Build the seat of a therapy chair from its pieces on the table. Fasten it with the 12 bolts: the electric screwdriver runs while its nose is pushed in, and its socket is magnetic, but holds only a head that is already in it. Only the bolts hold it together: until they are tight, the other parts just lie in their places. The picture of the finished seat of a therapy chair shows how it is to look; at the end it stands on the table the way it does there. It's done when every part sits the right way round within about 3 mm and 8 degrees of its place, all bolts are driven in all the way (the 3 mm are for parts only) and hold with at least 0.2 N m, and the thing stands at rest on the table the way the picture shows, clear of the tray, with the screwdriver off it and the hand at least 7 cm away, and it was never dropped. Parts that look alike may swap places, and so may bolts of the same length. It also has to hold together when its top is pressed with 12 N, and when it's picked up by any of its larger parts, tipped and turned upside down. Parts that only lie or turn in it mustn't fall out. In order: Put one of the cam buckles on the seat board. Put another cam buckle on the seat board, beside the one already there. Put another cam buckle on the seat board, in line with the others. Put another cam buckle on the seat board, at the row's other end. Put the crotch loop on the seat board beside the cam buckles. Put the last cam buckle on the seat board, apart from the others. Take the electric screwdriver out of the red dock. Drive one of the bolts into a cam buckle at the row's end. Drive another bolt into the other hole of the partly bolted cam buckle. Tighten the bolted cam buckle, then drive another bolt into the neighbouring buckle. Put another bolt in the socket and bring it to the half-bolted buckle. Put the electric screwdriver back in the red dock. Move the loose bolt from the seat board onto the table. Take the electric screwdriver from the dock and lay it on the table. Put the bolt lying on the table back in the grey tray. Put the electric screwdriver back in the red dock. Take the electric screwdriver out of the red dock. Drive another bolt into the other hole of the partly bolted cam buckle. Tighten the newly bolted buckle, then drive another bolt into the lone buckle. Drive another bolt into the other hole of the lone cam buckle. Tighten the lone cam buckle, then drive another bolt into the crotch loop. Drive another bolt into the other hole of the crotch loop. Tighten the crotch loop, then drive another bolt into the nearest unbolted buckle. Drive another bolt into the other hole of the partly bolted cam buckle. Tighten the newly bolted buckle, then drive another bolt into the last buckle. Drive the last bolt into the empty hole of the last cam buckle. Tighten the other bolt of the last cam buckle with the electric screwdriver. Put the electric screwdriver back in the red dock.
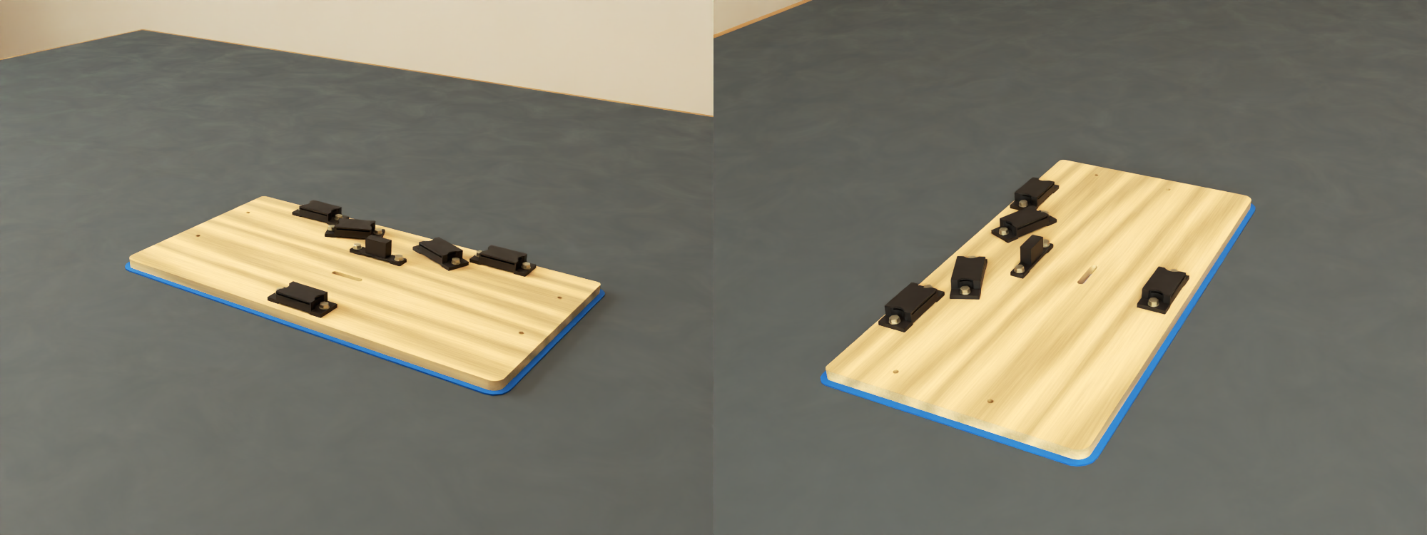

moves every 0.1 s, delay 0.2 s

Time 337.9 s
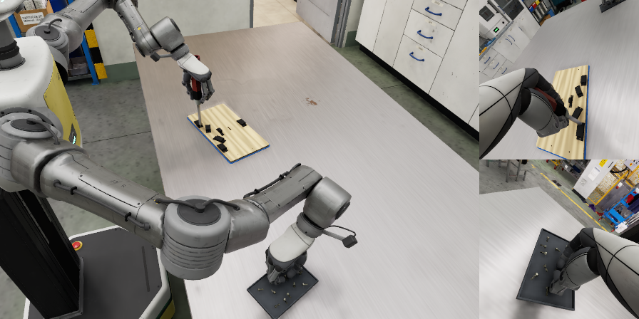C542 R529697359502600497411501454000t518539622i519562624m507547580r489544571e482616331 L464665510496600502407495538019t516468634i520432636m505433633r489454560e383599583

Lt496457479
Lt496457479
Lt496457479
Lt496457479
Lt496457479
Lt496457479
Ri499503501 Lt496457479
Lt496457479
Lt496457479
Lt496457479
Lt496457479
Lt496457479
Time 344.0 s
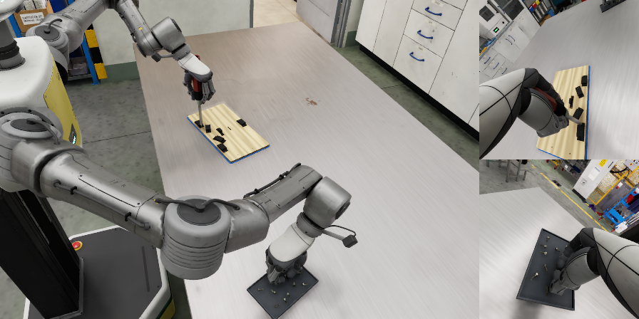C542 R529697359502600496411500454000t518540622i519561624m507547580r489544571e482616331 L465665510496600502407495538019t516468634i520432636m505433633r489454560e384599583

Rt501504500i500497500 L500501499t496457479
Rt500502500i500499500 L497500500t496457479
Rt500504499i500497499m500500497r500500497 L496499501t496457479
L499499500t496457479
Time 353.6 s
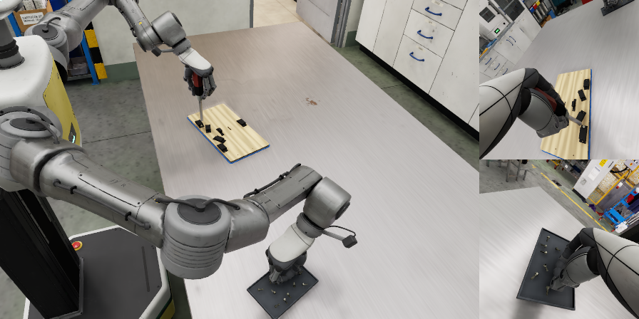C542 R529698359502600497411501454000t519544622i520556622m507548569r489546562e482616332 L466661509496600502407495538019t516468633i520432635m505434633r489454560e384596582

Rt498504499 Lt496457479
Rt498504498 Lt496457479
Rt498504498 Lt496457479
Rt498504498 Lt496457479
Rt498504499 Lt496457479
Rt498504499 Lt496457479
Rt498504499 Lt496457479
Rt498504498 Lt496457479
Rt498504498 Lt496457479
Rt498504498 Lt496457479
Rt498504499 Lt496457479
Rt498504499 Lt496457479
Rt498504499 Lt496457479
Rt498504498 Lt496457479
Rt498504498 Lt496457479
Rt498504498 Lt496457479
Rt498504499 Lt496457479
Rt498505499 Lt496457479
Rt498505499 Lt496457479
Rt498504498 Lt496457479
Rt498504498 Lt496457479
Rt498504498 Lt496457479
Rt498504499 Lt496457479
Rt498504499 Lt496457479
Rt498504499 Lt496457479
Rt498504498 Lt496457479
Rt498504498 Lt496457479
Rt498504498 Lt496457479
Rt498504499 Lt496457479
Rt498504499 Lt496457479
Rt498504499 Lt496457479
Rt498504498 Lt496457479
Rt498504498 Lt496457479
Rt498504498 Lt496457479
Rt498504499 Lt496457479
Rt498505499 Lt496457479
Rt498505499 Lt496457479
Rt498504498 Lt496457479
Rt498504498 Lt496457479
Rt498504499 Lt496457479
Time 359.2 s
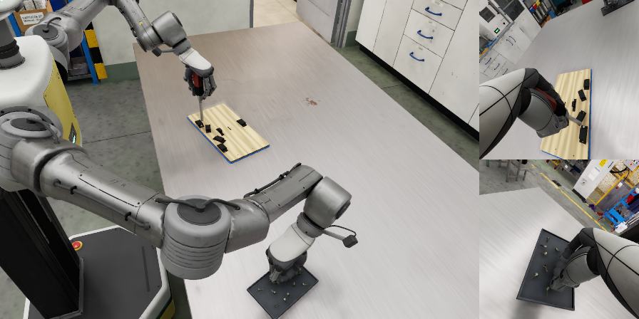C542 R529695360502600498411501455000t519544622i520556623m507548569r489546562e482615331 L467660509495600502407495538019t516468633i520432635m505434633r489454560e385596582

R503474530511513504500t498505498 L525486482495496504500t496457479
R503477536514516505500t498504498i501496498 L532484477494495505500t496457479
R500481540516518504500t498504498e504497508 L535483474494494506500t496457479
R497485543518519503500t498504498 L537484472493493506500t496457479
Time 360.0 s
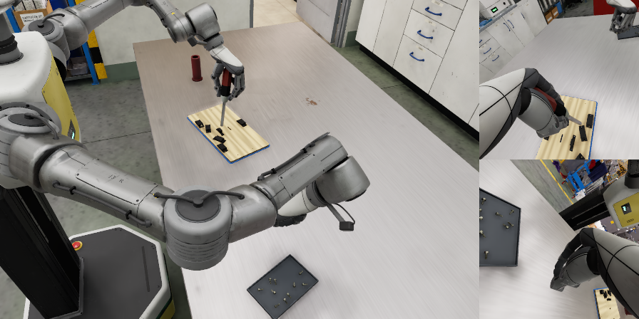C542 R529681393502592538400502501000t519544622i520556623m507548569r489546561e483612332 L493650488481596482404485525019t516468633i520432635m505434633r489454560e416594568

R489510542519519497500t498504498e490515484 L536493470491493505500t496457479
R486517541518518496500t498504498 L535497469491492505500t496457479
R485522539517518495500t498504498 L534500469490492505500t496457479
R487522533515515495500t498505499i500497499e490521489 L534504469490492504500t496457479e529513470
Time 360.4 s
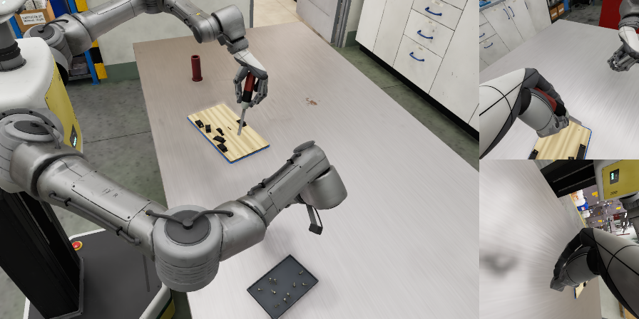C542 R525685413518580558404501529000t519544622i520556623m507548569r489546561e478618325 L509647474474591466404479517019t516468633i520432635m505434633r489454560e431596556

R489520526512512496500t498505499 L536507470490492504500t496457479
R492516516507507497500t498505498 L533510472491493503500t496457479
R494514507503503498500t498504498 L528513473492493502500t496457479
R496509502t498504498 L518517476494495501500t496457479
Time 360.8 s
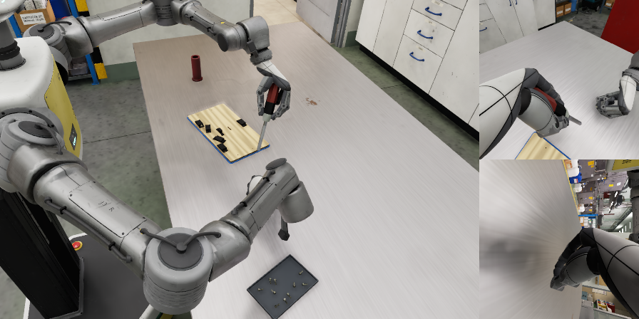C542 R522693424533568565411500546000t519544623i520556623m507548569r489546561e475625322 L525650460471582451404473511019t516468633i520432635m505434633r489454560e443602542

R498504501t498504498 L507521480496497500500t496457479
R499501501501500500500t498504498 L500522483498498500500t496457479e507514489
Rt498504498 L496522487t496457479
Rt498504498 L495516490t496457479
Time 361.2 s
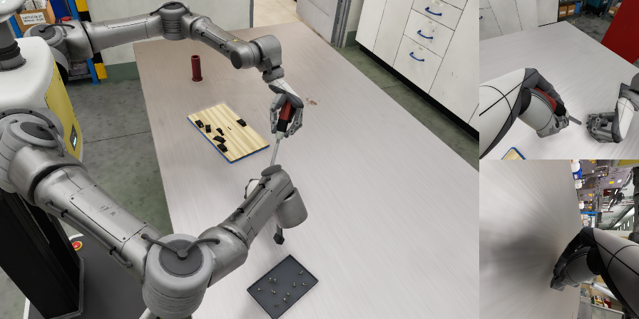C542 R521696425534567566411500546000t519544622i520556623m507548569r489546561e475627322 L530659450472578444405471508019t516468633i520432635m505434633r489454560e448609534

Rt498504498 L495509494t496457479
Rt498504498 L497503498t496457479
Rt498504498 L498500500t496457479
Rt498504498 Lt496457479
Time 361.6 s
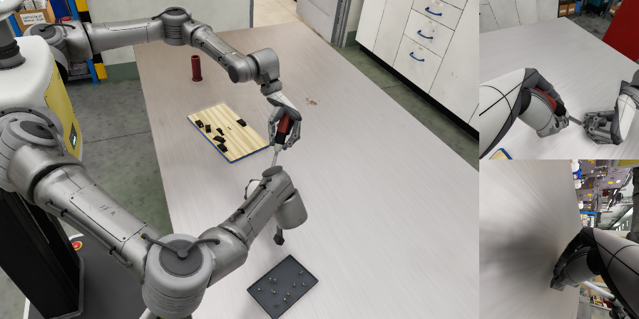C542 R521696425534567566411499546000t519544622i520556623m507548569r489546561e475627322 L529664446472578444404471507019t516468633i520432635m505434633r489454560e448612533

Rt498504498 Lt496457479
Rt498504498 Lt496457479
Rt498504498 Lt496457479
Rt498504498 Lt496457479
Rt498504498 Lt496457479
Rt498504498 Lt496457479
Rt498504498 Lt496457479
Rt498504498 Lt496457479
Rt498504498 Lt496457479
Rt498504498 Lt496457479
Rt498504498 Lt496457479
Rt498504498 Lt496457479
Rt498504498 Lt496457479
Rt498504498 Lt496457479
Rt498504498 Lt496457479
Rt498504498i501497498 Lt496457479
Rt498504498 Lt496457479
Rt498504498 Lt496457479
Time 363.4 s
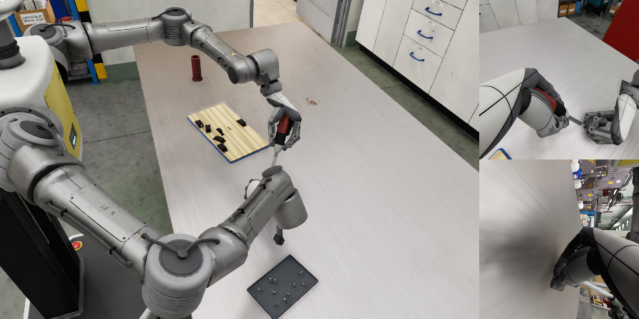C542 R521696425534567566411499546000t519544622i520556623m507548569r489546561e475627322 L529664446472578444404471507019t516468633i520432635m505434633r489454560e448612533

Rt498504498 Lt496457479
Rt498504498 Lt496457479
Rt498504498 L498501499t496457479
Rt498504498 L498506496t496457479
Rt498504498 L497510494t496457479
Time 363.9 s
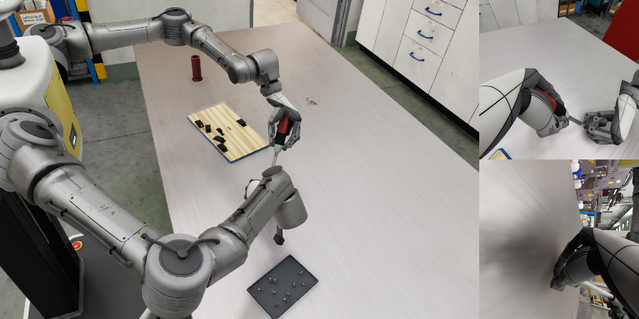C542 R521696425534567566411499546000t519544622i521556623m507548569r489546561e475627322 L529664446472578444404472507019t516468633i520432635m505434633r489454560e449612533

Rt498504498 L497510494t496457479
Rt498504498 L497508495t496457479
Rt498504498 L497505496t496457479
Rt498504498 L497503497t496457479
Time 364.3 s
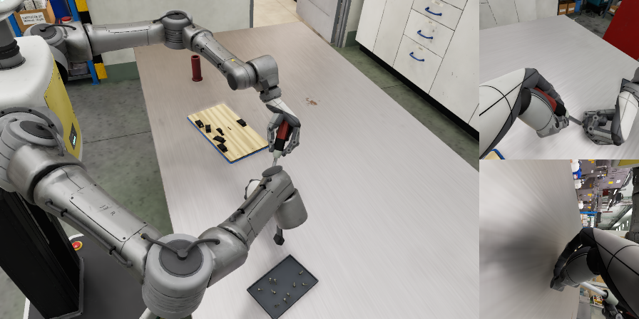C542 R521696425534567566411499546000t519544622i521556623m507548569r489546561e475627322 L528669444472578444404471507019t516468633i520432635m505434633r489454560e449615532

Rt498504498 L497503497t496457479
Rt498504498 L497503497t496457479
Rt498504498 L497503497t496457479
Rt498504499 L497503498t496457479
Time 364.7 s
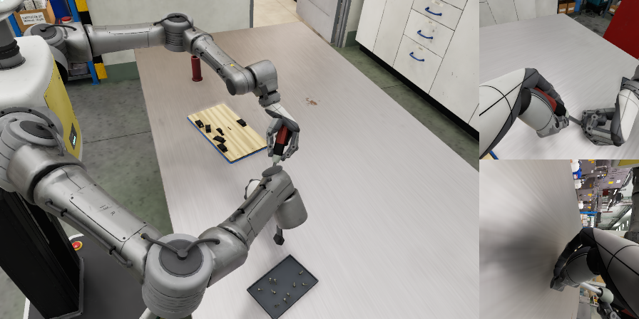C542 R521696425534567566411499546000t519544622i521556623m507548569r489546561e475627322 L528671442472578444404472507019t516468633i520432635m505434633r489454560e449616531

Rt498504499 L497502498t496457479e502500497
Rt498504498e502501502 L497501498t496457479
Rt498504498 L497501497t496457479
Rt498504498 L497501497t496457479
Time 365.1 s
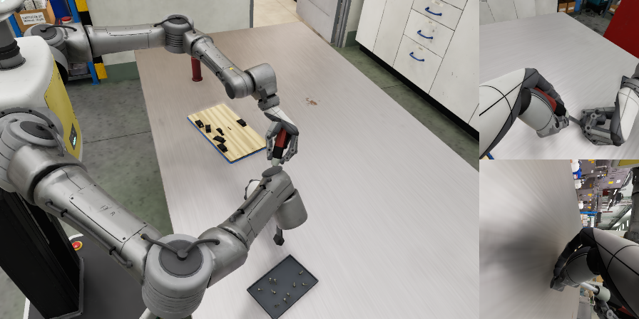C542 R521697424534567566412499547000t519544622i521556623m507548569r489546561e475628321 L527673441473578444404472507019t516468633i520432635m505434633r489454560e450616531

R498498501t498504499i500496498 L497504497t496457479
Rt498504499 Lt496457479
Rt498504499 Lt496457479
Rt498504498 Lt496457479
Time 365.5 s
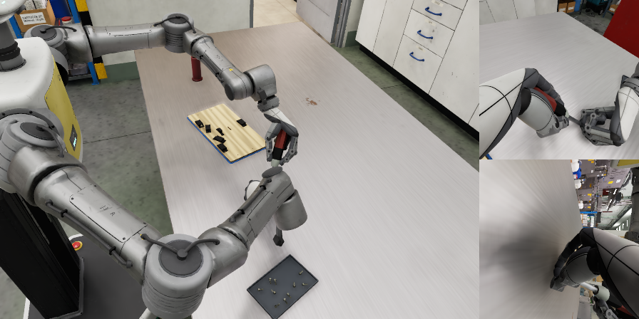C542 R521697424534567566412499547000t519544622i520556623m507548569r489546561e474627321 L527673440472578444404472507019t516468633i520432635m505434633r489454560e450616530

Rt500504499 L498499500t496457479
R500498503t500503499 L498498501t496457479
Rt500503499 L498497501t496457479
Rt500503499 L498496501t496457479
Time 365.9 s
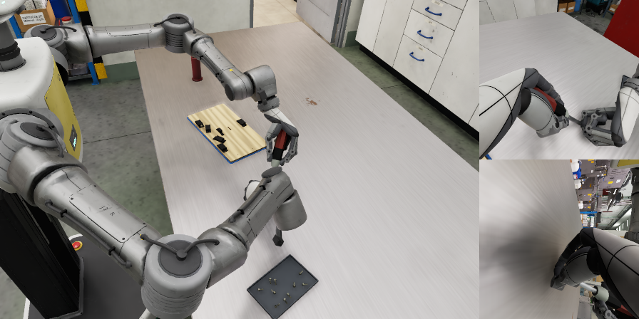C542 R521697424534567566412499547000t519546621i520555623m507548569r489546561e475627321 L527673441473578444404472507019t516468633i520432635m505434633r489454560e450616530

R499497501t500503499 L498495501t496457479
Rt500503499 L499494503t496457479
Rt500503499 L500492504t496457479
Rt500503499 L500488507t496457479
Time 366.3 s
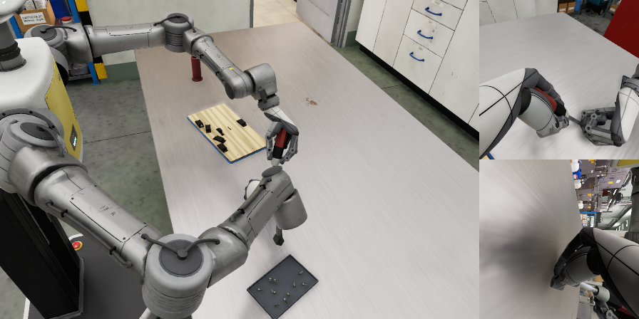C542 R521696425534567566411499547000t519546621i520555623m507548569r489546561e475627321 L527672441473578444404472507019t516468633i520432635m505434633r489454560e450615531

Rt500503499 L502483511t496457479
R499499501t500503499 L504478515t496457479
Rt500503499 L505475518t496457479
Rt500503499 L506475517t496457479
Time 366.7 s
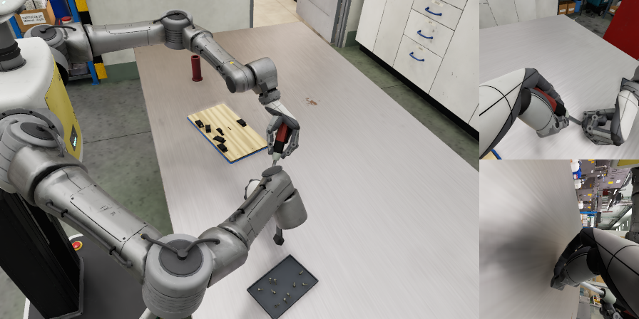C542 R521696425534567566411499547000t519546621i520555623m507548569r489546561e475627321 L529667445473578444404472507019t516468633i520432635m505434633r489454560e449612533

Rt500503499 L505479513t496457479
Rt500503499 L502486509t496457479
Rt500503499 L500493505t496457479
Rt500503499 Lt496457479
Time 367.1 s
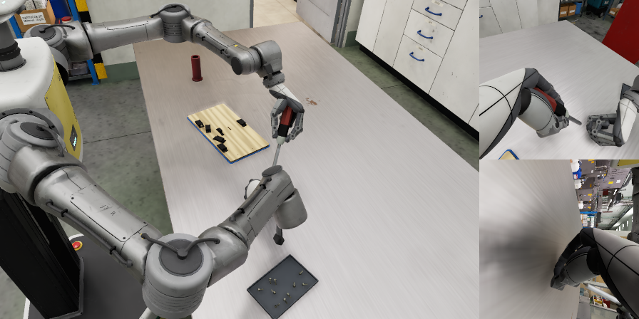C542 R521696425534567566411499546000t519546621i520555623m507548569r489546561e475627322 L531658451472578444404472507019t516468633i520432635m505434633r489454560e448609534

Rt500503499 Lt496457479
Rt500503499 Lt496457479
Rt500503499 Lt496457479
Rt500503499 Lt496457479
Rt500503499 Lt496457479
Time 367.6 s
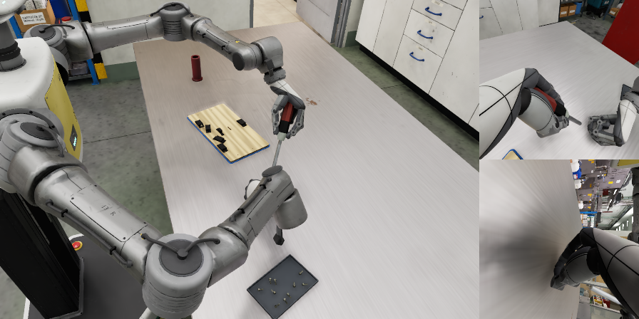C542 R521696425534567566411499546000t519546621i520555623m507548569r489546561e475627321 L531657451472578444404472507019t516468633i520432635m505434633r489454560e448608535

Rt500503499 Lt496457479
Rt500503499 Lt496457479
Rt500503499 Lt496457479
Rt500503499 Lt496457479
Rt500503499 Lt496457479
Rt500503499 Lt496457479
Rt500503499 Lt496457479
Rt500503499 Lt496457479
Rt500503499 Lt496457479
Rt500503499 Lt496457479
Rt500503499 Lt496457479
Rt500503499 Lt496457479
Rt500503499 Lt496457479
Rt500503499 Lt496457479
Rt500503499 Lt496457479
Rt500503499 Lt496457479
Rt500503499 Lt496457479
Rt500503499 Lt496457479
Rt500503499 Lt496457479
Rt500503499 Lt496457479
Rt500503499 Lt496457479
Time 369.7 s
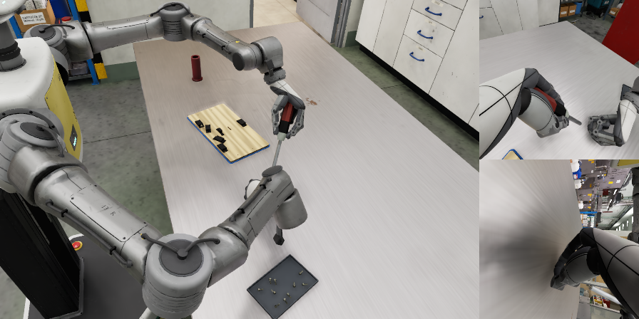C542 R521696425534567566411499546000t519546621i520555623m507548569r489546561e475627321 L531657451472578444404472507019t516468633i520432635m505434633r489454560e448609535

Rt500503499 Lt496457479
Rt500503499 Lt496457479
Rt500503499 Lt496457479
Rt500503499 Lt496457479
Rt500503499 Lt496457479
Rt500503499 Lt496457479
Rt500503499 Lt496457479
Rt500503499 Lt496457479
Rt500503499 Lt496457479
Rt500503499 Lt496457479
Rt500503499 Lt496457479
Rt500503499 Lt496457479
Rt500503499 Lt496457479
Rt500503499 Lt496457479
Rt500503499 Lt496457479
Rt500503499 Lt496457479
Rt500503499 Lt496457479
Rt500503499 Lt496457479
Rt500503499 Lt496457479
R499497500t500503499 Lt496457479
R498495500t500503499 Lt496457479
R498493500t500503499 Lt496457479
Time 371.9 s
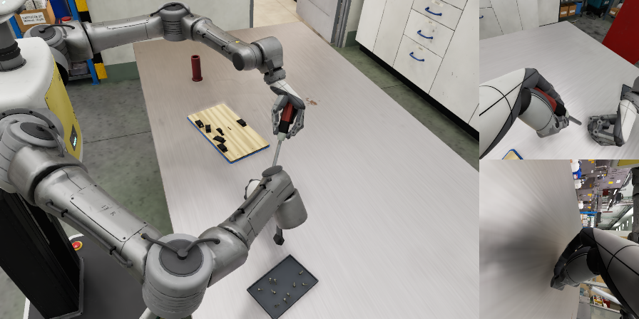C542 R521696425534567566411499546000t519546621i520555623m507548569r489546561e475627321 L531657451472578444404471507019t516468633i520432635m505434633r489454560e448609535

R498492500t500503499 Lt496457479
R499493501t500503499 Lt496457479
Rt500503499 Lt496457479
Rt500503499 Lt496457479
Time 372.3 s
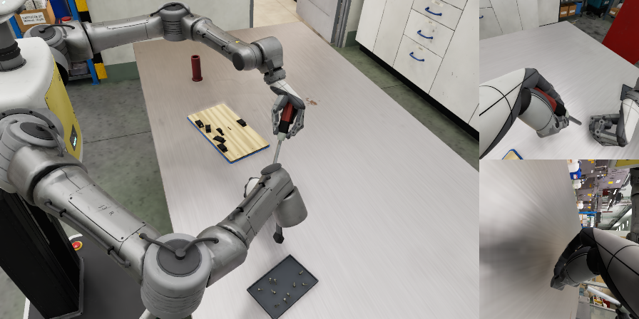C542 R521694424534567566411499547000t519546621i520555623m507548569r489546561e474626321 L531657451472578444404472507019t516468633i520432635m505434633r489454560e448609535

Rt500503499 Lt496457479
Rt500503499 Lt496457479
Rt500503499 Lt496457479
Rt500503499 Lt496457479
Rt500503499 Lt496457479
Rt500503499 Lt496457479
Rt500503499e498511501 Lt496457479
Rt500503499e494522499 Lt496457479
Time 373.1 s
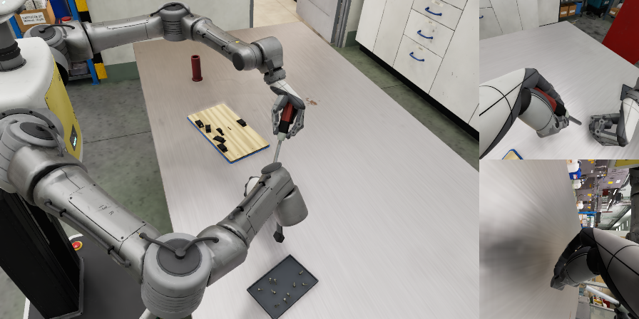C542 R521694425534567566411499546000t519546621i520555623m507548569r489546561e474626321 L531657451472578444404471507019t516468633i520432635m505434633r489454560e448609535

Rt500503499e492528499 Lt496457479
Rt500503499e492531500 Lt496457479
Rt500503499e491532502 Lt496457479
Rt500503499e491531503 Lt496457479
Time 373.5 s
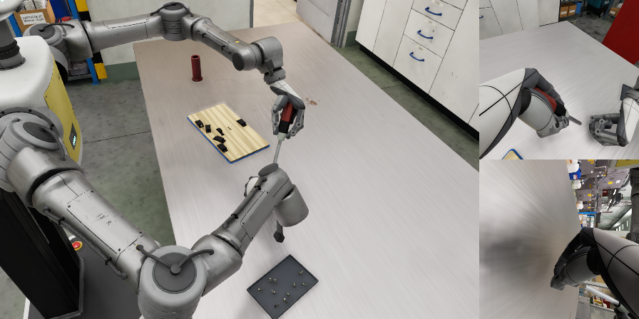C542 R521693425534567566411499546000t519546621i520555623m507548569r489546561e471636320 L531657451472578444404472507019t516468633i520432635m505434633r489454560e448608534

Rt500503499 Lt496457479
Rt500503499e499509503 Lt496457479
Rt500503499 Lt496457479
Rt500503499 Lt496457479
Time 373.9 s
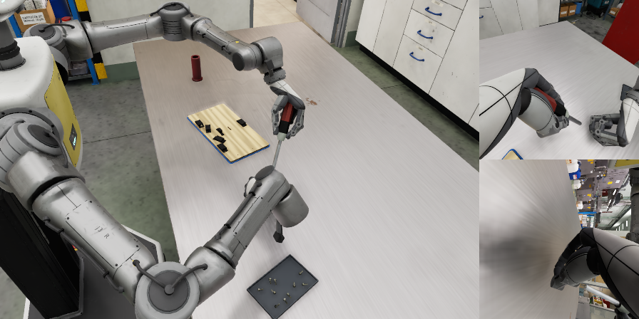C542 R521693425534567566411499546000t519546621i520555623m507548569r489546561e468644320 L531657451472578444404472507019t516468633i520432635m505434633r489454560e448608535

Rt500503499 Lt496457479
Rt500503499 Lt496457479
Rt500503499 Lt496457479
Rt500503499 Lt496457479
Rt500503499 Lt496457479
Rt500503499 Lt496457479
R500497499497500501500t500502499i500498499m500499502r500500501 L494496504501500499500t496457479
R501494496493500503500t499498500i499502500m500500502r500499505 L488494510503501498500t496457479
R503490494486501507500t499494501i499506501m499500506r500500507 L479490519505504498500t496457479
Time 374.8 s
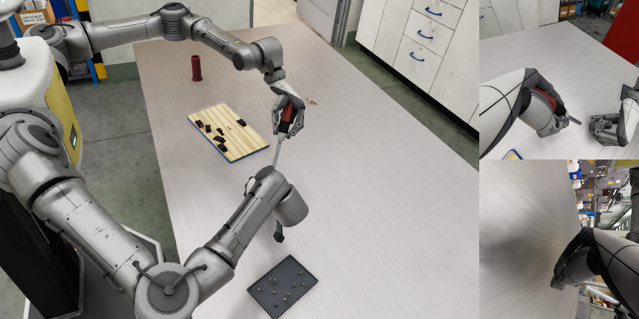C542 R521694424534568566411499546000t519546621i520555623m507548569r489546561e469644320 L531657451472578444404472507019t516468633i520432635m505434633r489454560e447608535

R506486491480502511500t499494501i499506501m499499505r500499506 L469487528507505497500t496457479
R507485490478505513500m500500504r500499505 L463485534508506496500t496457479e476482533
R507486490479510513500m500500502 L460485537508507496500t496457479
R506487490481515513500t500499500i500501500m500500502r500499502 L460486536509507496500t496457479
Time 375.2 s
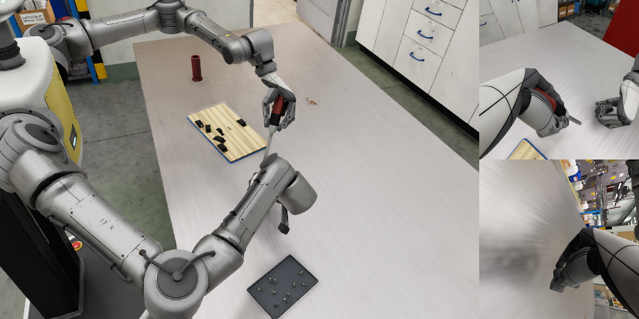C542 R523690420525584548413499549000t518540622i519561624m507547575r489545568e476634325 L521654461474584452404475510019t516468633i520432635m505434633r489454560e439602548

R505489490482519513500m500500502 L460489536509507496500t496457479
R505491490485521513500m500500502 L462492537509508496500t496457479e467486527
R505492490487522513500m500500502e506488506 L463494539510508495500t496457479
R506491488489524512500m500500502 L464495538510508495500t496457479
